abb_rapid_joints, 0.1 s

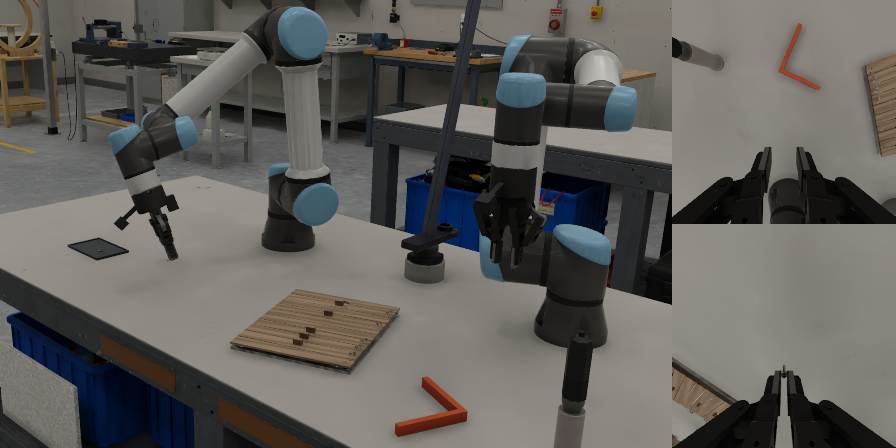R joints -24 6 122 111 75 2, 484 -392 91, -16 35 -92, -48 -85 -24, 6. L joints -25 -25 120 96 90 -25, 399 432 271, 1 1 -100, 0 -100 -1, 28. Camera 1555 1042 698, -72 -62 -29, -66 75 3
T_ROB_R: MoveAbsJ [-23.6,6.1,122.2,110.8,74.8,1.6], vmax, fine, tool0;
T_ROB_R: g_MoveTo 6.2;
T_ROB_L: MoveAbsJ [-24.7,-24.8,120.3,95.7,90.2,-24.7], vmax, fine, tool0;
T_ROB_L: g_MoveTo 27.7;

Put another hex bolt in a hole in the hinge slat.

T_ROB_R: MoveAbsJ [-18.4,8.4,119.5,106.6,71.3,3.8], vmax, fine, tool0;
T_ROB_R: g_MoveTo 6.0;
T_ROB_L: MoveAbsJ [-24.8,-24.9,120.4,95.7,90.1,-24.8], vmax, fine, tool0;
